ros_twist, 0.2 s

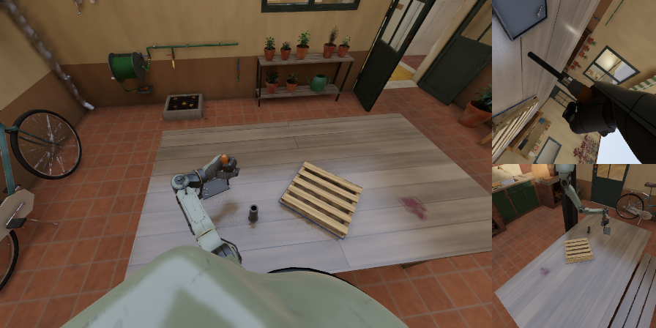R 395 466 194, 71 -70 -4, 70 71 -4, 0, tips 44 76 123, 27 50 77, 7 49 77, -13 45 71. Base. Head 50 50. Camera 80 60 845, 41 49 -77, 76 -64 0

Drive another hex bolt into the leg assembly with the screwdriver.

twist: {linear: {x: -0.215, y: 0.076, z: -0.011}, angular: {x: 0.03, y: 0.00, z: -0.24}}
gripper: {position: 0.000}
thumb: {thumb_x: 0.000, thumb_y: 0.000, thumb_z: 0.000}
index: {index_x: 0.000, index_y: 0.000, index_z: 0.000}
middle: {middle_x: 0.000, middle_y: 0.000, middle_z: 0.000}
ring: {ring_x: 0.000, ring_y: 0.000, ring_z: 0.000}
cmd_vel: {linear: {x: 0.000, y: 0.000}, angular: {z: 0.00}}
head: {pan: 0.00, tilt: 0.00}
